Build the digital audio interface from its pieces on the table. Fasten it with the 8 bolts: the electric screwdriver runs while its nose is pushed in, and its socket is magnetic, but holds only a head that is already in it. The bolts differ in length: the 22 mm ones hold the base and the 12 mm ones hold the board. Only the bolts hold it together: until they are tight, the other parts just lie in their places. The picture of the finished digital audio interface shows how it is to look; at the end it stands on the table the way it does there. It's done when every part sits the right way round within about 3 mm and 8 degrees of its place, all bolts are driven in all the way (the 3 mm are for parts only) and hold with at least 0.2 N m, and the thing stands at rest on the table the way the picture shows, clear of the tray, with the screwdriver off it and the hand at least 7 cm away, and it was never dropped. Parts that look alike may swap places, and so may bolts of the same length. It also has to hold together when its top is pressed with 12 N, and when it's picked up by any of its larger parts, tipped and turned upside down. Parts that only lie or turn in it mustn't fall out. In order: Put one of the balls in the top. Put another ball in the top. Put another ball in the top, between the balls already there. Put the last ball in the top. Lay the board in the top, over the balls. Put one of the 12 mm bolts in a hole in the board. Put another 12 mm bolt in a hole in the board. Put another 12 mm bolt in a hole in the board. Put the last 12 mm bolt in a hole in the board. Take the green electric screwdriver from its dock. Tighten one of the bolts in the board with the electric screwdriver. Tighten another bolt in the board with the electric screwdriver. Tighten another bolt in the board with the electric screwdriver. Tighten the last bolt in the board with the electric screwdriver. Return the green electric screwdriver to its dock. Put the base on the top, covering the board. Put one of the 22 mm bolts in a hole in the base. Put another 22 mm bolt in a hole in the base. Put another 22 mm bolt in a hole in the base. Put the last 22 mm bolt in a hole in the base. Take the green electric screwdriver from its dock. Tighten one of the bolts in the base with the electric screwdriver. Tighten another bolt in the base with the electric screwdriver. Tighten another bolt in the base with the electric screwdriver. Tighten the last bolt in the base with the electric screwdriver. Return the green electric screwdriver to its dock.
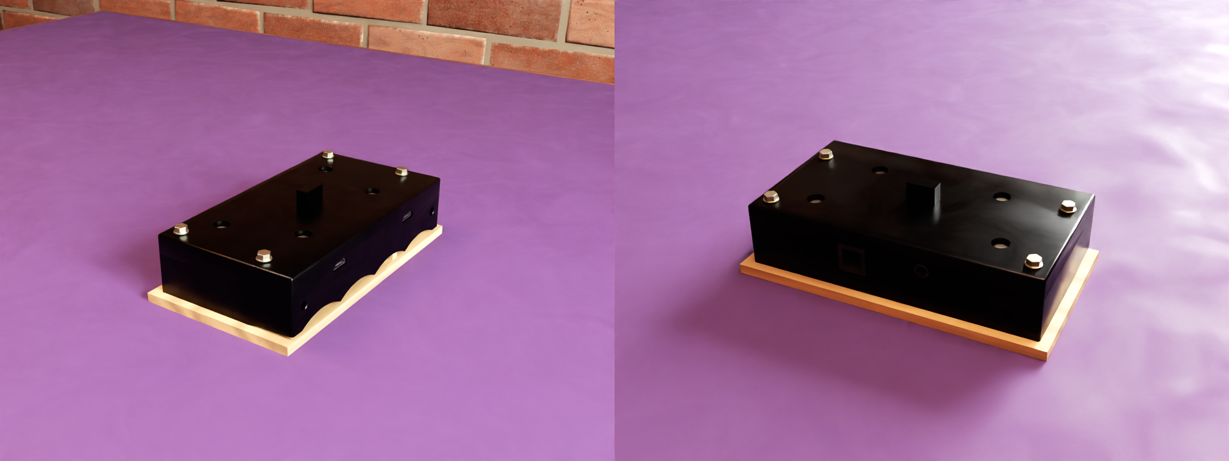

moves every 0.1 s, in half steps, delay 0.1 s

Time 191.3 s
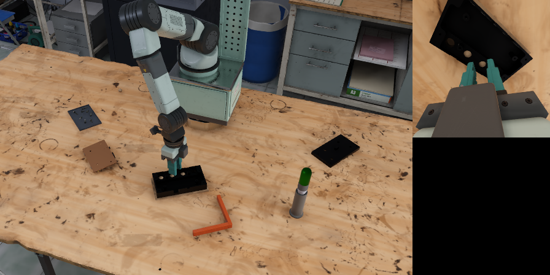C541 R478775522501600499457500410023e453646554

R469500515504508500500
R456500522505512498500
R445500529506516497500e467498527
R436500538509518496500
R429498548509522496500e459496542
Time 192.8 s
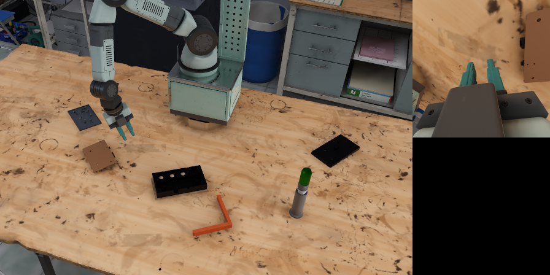C541 R430773566529596504414527457023e423643598

R449486602486546488500e492492614
R453486599484546491500e501494612
R456486601482546495500e510494610
R459486601480546498500e519494608
R461486602481546501500e526494603
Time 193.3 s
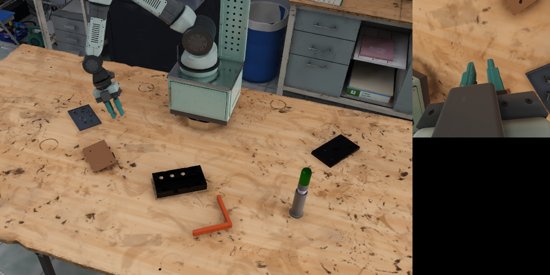C541 R416769593534591477406533492023e422641628

R463486601483544507500e532494597
R468486601484542509500e537494591
R472488601485540510500e541494584
R476488603488540514500e545496577
R480488599490538515500e547494569
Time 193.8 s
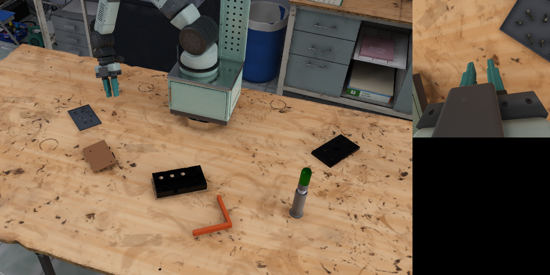C541 R407765620514587453407529525023e430639653

R487488595492536514500e546494562
R491490591495532513500e544496553
R495492579497526514500e541496543
R497492573498524512500
R501492562499520511500e532496529
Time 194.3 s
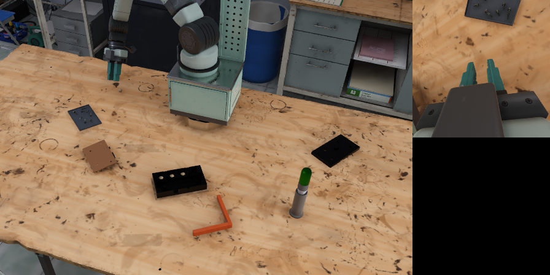C541 R404762644487584447416519551023e442638668

R501494548501516507500
R502496533502512505500
R500498521
hold
R500500500500500500500
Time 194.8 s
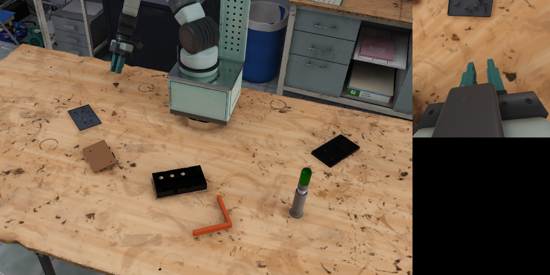C541 R404761656475583450422514561023e448637674

hold
R500500500
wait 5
R500506500
R502514501
R501528503
R501542503
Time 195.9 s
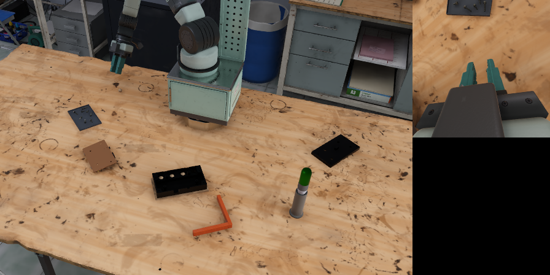C541 R404762656475583450422514561023e448638675

R502554501
R503556499
R503546499
R501532498
R500518500
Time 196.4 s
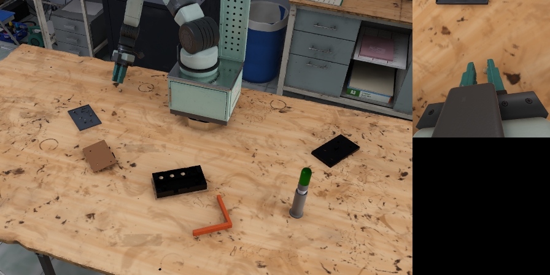C541 R404775656475583449422514561023e445649681

hold
hold
hold
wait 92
R497502501493500501500
R497506501486500501500e497520510
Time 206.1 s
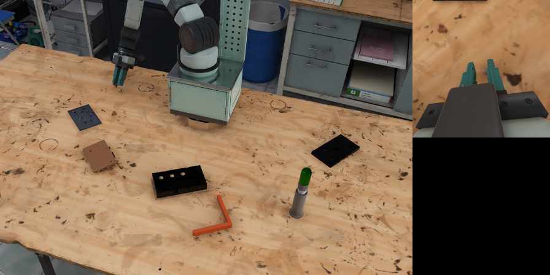C541 R404777656475583450422514561023e445651683

R500510500477500501500
R500514500470500502500
R501520503474500502500
R502526501484500500500
R500522500491500500500
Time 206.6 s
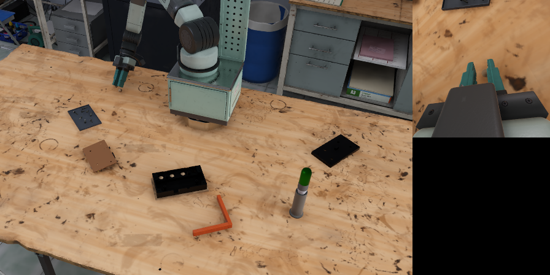C541 R404780656474571434422525557023e444662688

R498514499
hold
R500502500
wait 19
R499502502
hold
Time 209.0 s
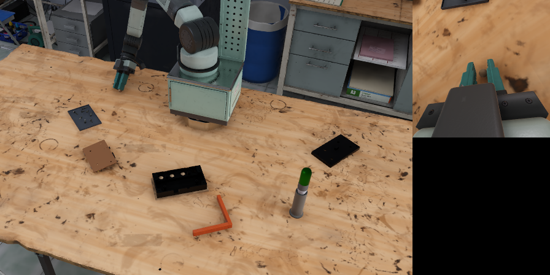C541 R404784656474568432422527556023e444666690

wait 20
R502500501500500500489
hold
hold
hold
hold
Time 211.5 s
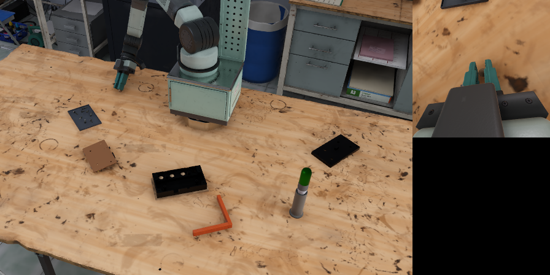C541 R404784657474568432422527556015e444667690

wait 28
R500498500
R500488500
R501474494
R509466471502490501500
R517466443503478499500
R522470418503470499500
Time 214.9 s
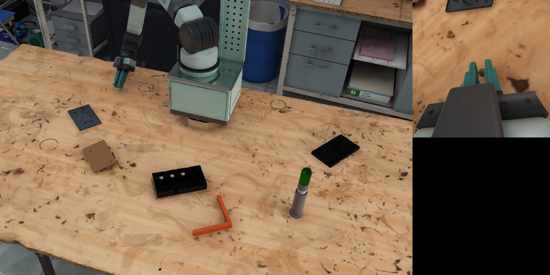C541 R405781656475568432422527556015e444662688

R525476404503466499500
R530484398503464499500
R534484396503462499500
R538484397503462499500
R542484398504462500500
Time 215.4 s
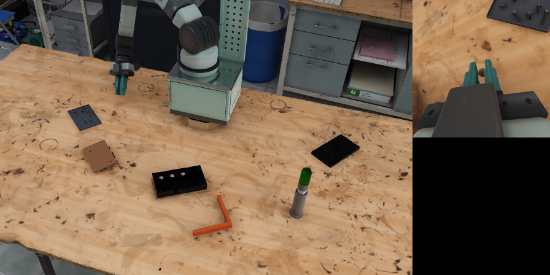C541 R412774630498571429408526529015e436654676

R545486404504462500500e460478431
R546486402504462500500
R546488407504462500500
R549488410502462501500
R552490408502462501500
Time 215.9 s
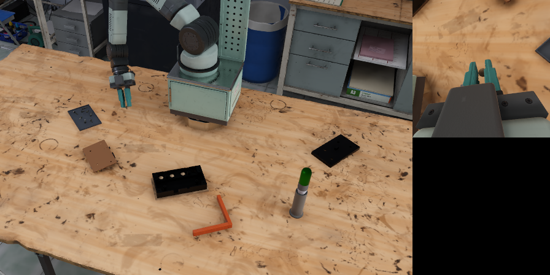C541 R424770603522574436403525497015e426648658

R557490408504462502500
R559490412504462502500
R560492414504462502500
R565492415504460502500
R566494417504462502500e491490386
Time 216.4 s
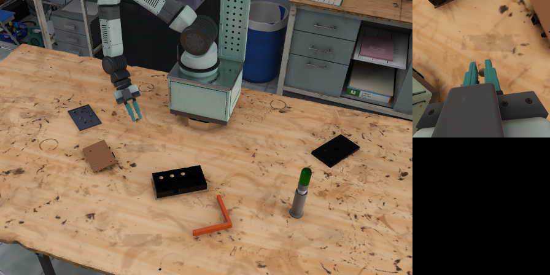C541 R439768580541576449410524464015e419646635

R567494418502462501500
R566494424503462504500
R569496428503462504500
R576498427503462504500
R574498431501464503500
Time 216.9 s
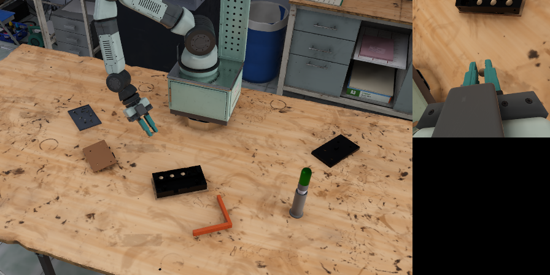C541 R458766559554578469428524435015e420644605

R577496430501462503500
R580498432501462503500
R581502435500462504500e565498389
R581504439500464504500
R583502440501464503500
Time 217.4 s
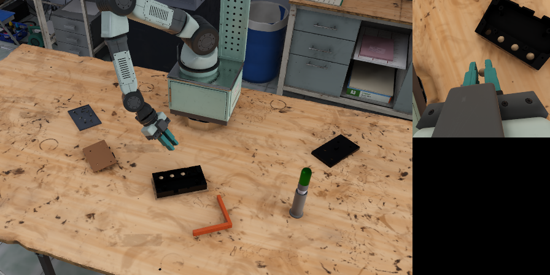C541 R478766541559580489454523414015e433644576

R580504446501466503500
R571508452501470503500
R543518471501482503500
R520524488499492502500
R505518498
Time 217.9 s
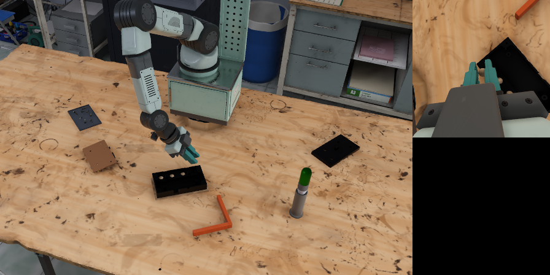C541 R497768528557582506478523405015e449646556

R501506498
hold
hold
R500500500
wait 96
R500510500
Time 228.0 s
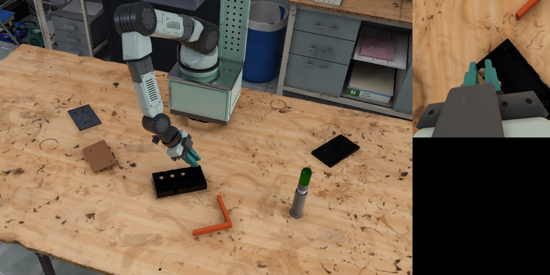C541 R497770527557582506479522405015e449648555

R499522497
R498528499
R498526499
R498516499
R500506500
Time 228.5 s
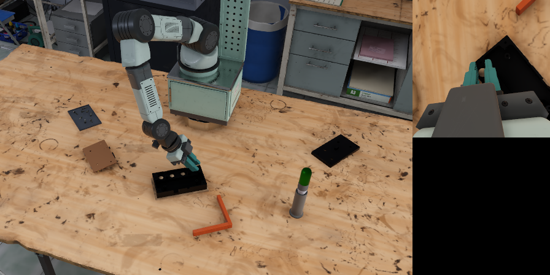C541 R497776527557582506479522405015e448653553

hold
hold
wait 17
R500504500
R500506500
R499508502
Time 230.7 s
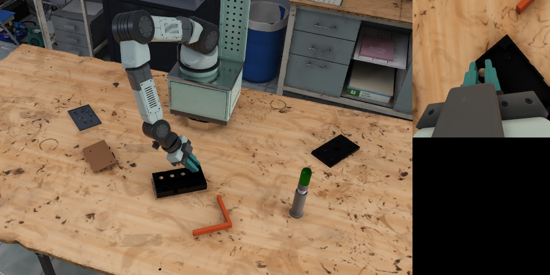C541 R497777527557582506479522405015e447654552

R499510502
R500512500
R501512498
R502510501
R500506500
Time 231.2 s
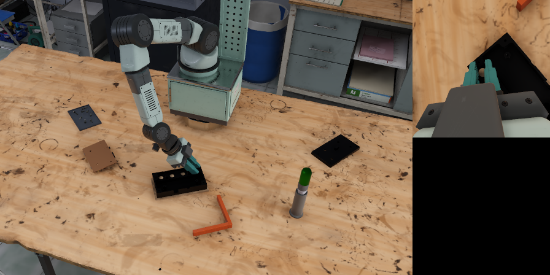C541 R497780527557582506479522405015e447656552

R500502500
hold
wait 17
R500500500500500500503
hold
hold
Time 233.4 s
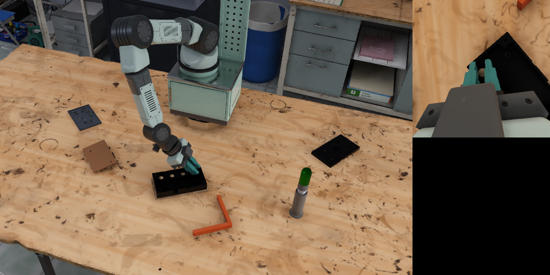C541 R497780527557582506479522405015e446657551

hold
hold
hold
hold
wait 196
R500492500
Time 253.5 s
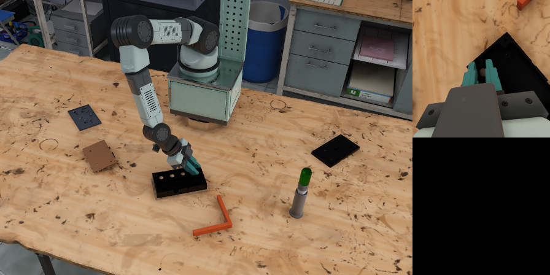C541 R497780527557582506479522405018e446657551

R502480501
R505474498499498511500
R511472492497496523500
R520484488494492540500
R526502487492492553500
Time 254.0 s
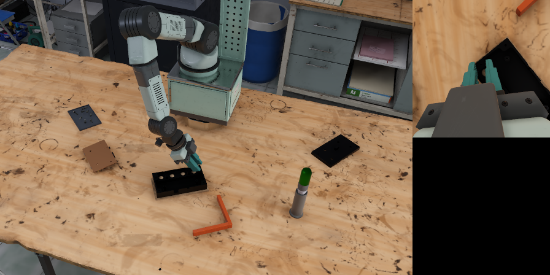C541 R499775526547588506478518404018e453649551

R526512485493494555500
R522512485493496551500
R519508485494496545500
R512506491494498531500
R508504493497500519500
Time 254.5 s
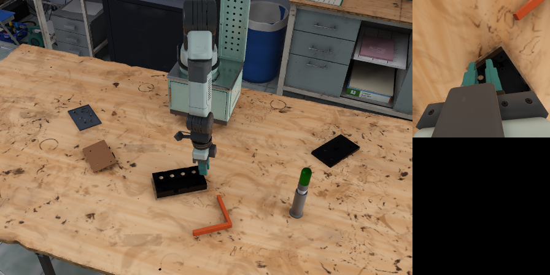C541 R505777523505600501479502402018e498640545

hold
hold
hold
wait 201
R493500501499502502504
R482498504499504502500
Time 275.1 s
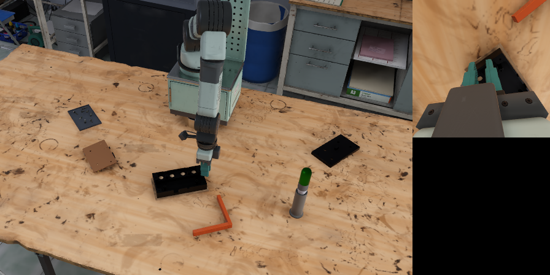C541 R506777522500600500478500402018e508640545

R460494510499508502518
R434490516501516503500
R412490523503522504517
R400492525503524504500
R395494529501524503519
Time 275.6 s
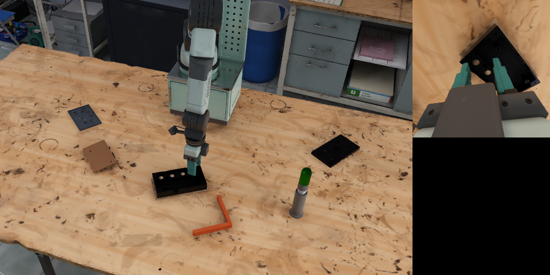C541 R493776526498600501468500405050e500638546

R395494529501524503500
R398494529503524504518
R396494528503524504500
R396496528503524504510
R399498527503524504500
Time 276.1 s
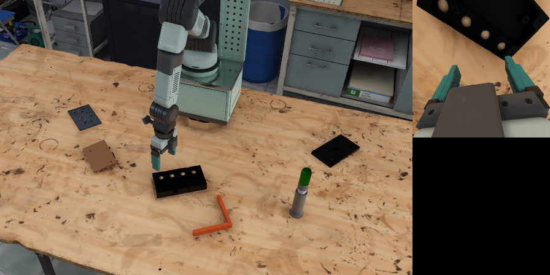C541 R465774533496600503448500415085e481637549

R401500528504524505500
R399502531504524505500
R399504531503524504500
R400506530503524504500
R398508529503524504500
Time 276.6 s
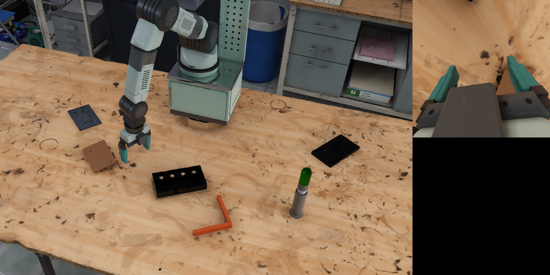C541 R438774541494600507430501428093e465639552

R398510529503524504500
R400512530503524504500e451530507
R407510529504522502500
R425508525504518502500
R447506517501512503500
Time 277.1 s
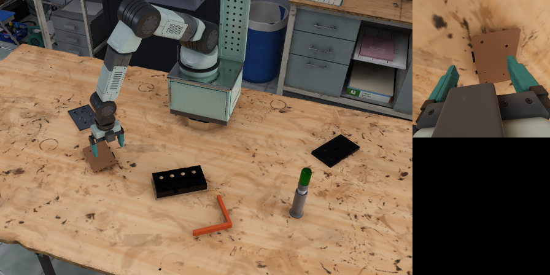C541 R412777548493599511416501445093e451646555

R471504507501506503500
hold
R497502501500500500500
R500500500
hold
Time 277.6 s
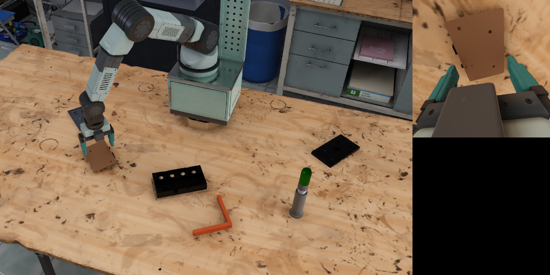C541 R404778551493599512413500450093e447649556

hold
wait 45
R501508498
R500516496
R500524496
R499526497
